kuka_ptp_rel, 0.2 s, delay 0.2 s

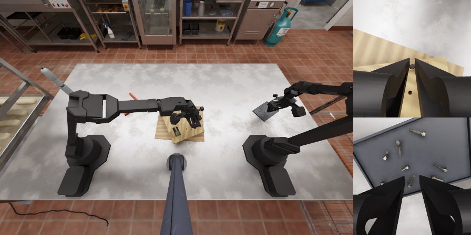R joints -25 -3 132 0 50 -42, 311 -586 795, 0 0 -100, 29 -96 0, 18. L joints 74 35 70 3 43 -5, 225 -123 841, 11 -50 -86, -98 -22 0, 6. Head 0 60. Camera -93 0 1412, 50 0 -87, 0 -100 0

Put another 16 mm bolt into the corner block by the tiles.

R: PTP_REL {A1 -0.01, A2 0.03, A3 0.11, A4 -0.01, A5 -0.04, A6 0.00}
R: GRIP(17.6)
L: PTP_REL {A1 0.01, A2 0.06, A3 0.08, A4 -0.01, A5 -0.04, A6 0.00}
L: GRIP(0.0)
